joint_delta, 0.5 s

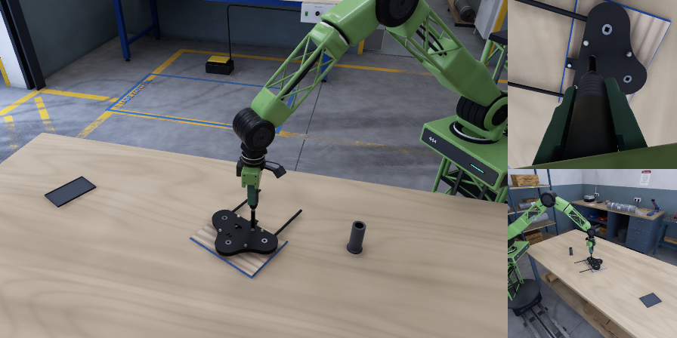R joints -1 49 86 -1 45 35, 970 8 152, 1 -1 -100, 55 83 -1, 30. Torso joints 640. Base. Camera 1352 837 923, -34 -74 -59, -91 42 0

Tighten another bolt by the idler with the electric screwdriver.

R500506500500494500485
